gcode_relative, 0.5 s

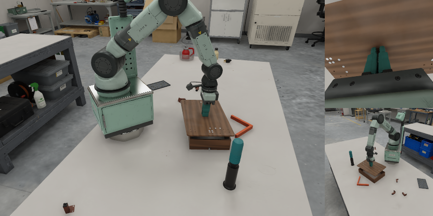R 219 340 119, -2 -5 -100, -90 45 0, 7. Camera 920 -245 697, -76 39 -52, 46 89 -2

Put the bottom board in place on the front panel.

G91 G1 X-8.2 Y15.6 Z-16.4 A-0.1 B0.5 C-3.5 S0.0
